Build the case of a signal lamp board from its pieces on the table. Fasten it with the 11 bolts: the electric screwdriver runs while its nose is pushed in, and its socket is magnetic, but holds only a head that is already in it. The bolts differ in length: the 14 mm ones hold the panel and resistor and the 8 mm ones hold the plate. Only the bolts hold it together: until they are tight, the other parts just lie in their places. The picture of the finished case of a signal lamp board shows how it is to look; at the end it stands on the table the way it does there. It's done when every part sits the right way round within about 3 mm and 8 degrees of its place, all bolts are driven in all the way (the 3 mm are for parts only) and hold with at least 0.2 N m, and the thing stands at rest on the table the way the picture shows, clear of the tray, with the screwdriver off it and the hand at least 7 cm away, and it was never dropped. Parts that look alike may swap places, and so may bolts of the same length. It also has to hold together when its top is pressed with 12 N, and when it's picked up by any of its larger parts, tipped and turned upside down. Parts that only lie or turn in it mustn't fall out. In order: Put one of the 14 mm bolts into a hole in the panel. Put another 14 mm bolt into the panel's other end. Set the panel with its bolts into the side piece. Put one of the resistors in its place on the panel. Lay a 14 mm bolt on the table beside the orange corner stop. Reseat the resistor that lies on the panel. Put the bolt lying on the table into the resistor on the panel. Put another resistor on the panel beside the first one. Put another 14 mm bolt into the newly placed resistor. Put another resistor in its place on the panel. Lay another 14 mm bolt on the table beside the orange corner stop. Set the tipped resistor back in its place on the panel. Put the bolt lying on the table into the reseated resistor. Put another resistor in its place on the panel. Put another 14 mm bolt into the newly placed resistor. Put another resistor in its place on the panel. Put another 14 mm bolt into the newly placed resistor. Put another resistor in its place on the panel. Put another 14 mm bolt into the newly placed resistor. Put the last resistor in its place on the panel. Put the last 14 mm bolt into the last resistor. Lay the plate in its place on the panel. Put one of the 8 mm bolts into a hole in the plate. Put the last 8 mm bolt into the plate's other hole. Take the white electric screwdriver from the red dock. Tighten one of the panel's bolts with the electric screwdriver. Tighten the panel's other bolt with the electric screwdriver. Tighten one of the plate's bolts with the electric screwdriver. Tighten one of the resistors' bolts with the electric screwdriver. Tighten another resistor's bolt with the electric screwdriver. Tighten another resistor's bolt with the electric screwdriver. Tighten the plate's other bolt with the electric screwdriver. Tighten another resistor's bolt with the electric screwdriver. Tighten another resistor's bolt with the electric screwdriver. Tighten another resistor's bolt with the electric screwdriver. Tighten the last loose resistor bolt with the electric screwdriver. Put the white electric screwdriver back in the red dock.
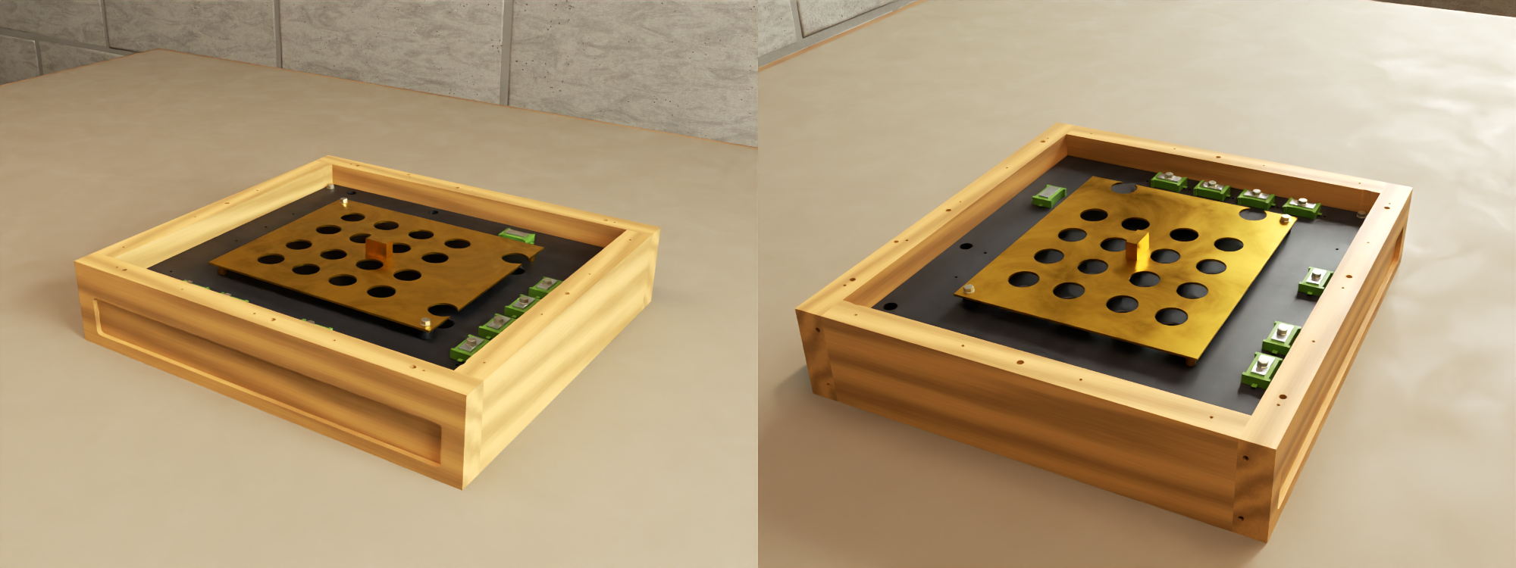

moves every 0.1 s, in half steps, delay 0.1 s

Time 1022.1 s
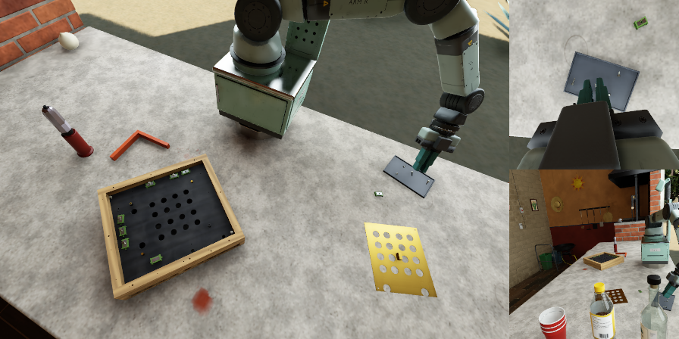C557 R648652351486587452404500528011e597546395

R500500500e491502458
Re489504459
Re489508459
Re488510458
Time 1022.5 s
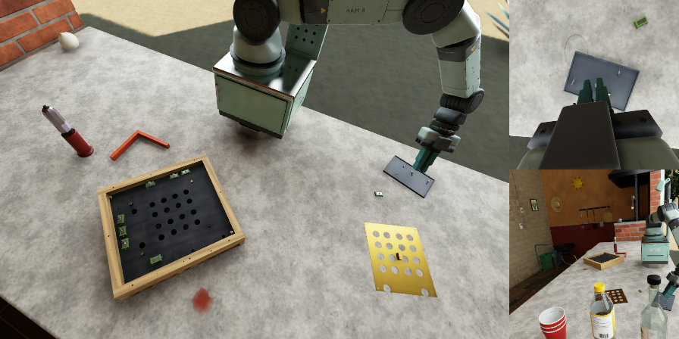C557 R648652351486587452404500528011e596546386

Re488512458
R500502500496500501500
R500506500489500503500e507518507
R501506501485500505500
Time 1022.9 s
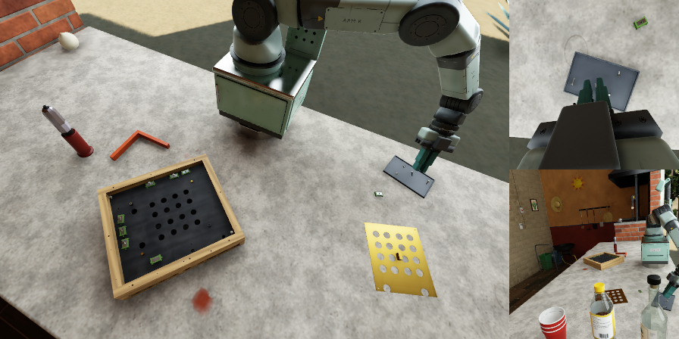C557 R648652352486586450404500528011e594549379

R501506501482500505500
R499506501482500505500
R500506500482500505500
R500506500482500505500
